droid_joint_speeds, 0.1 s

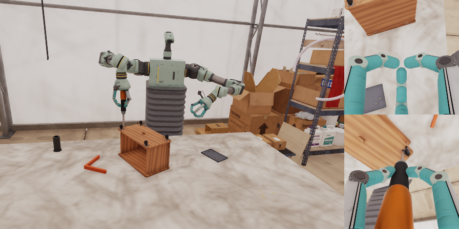R joints 107 37 -104 68 -110 110 -53, 601 -290 328, 0 5 -100, -69 -73 -4, 21, tips 0 -21 145, 15 8 145, -15 10 145. L joints 58 64 -66 120 -97 49 -103, 464 151 238, 28 -75 -60, -77 -55 34, 10, tips 0 13 133, 11 -6 132, -11 -7 132. Torso joints 399. Base. Camera 1897 -170 705, -94 12 -31, 11 99 6

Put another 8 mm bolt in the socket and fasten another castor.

[-0.02, -0.01, 0.00, -0.04, 0.00, -0.02, -0.01, 0.85, 0.000, 0.000, 0.000, 0.000, 0.000, 0.000, 0.000, 0.000, 0.000, 0.00, 0.00, 0.00, 0.00, 0.00, 0.00, 0.00, 0.93, 0.000, 0.000, 0.000, 0.000, 0.000, 0.000, 0.000, 0.000, 0.000, 0.000, 0.000, 0.000, 0.00]
